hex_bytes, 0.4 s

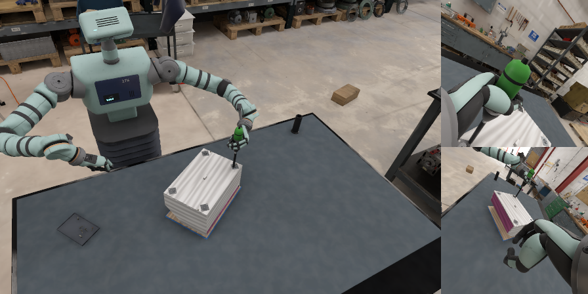R -394 856 748, 0 98 20, 100 -1 7, 5, tips 15 27 91, 15 51 92, 6 37 62. L 81 828 882, -80 20 -56, -58 -6 81, 0, tips 12 -35 103, 17 -39 103, 4 -37 101. Base. Camera 1151, 4 69 72, 100 -5 0

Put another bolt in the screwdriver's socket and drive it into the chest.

800800800800800800F298008008008008008008008008007DC7FF805800800800FFF800800800800800800800800800800800800
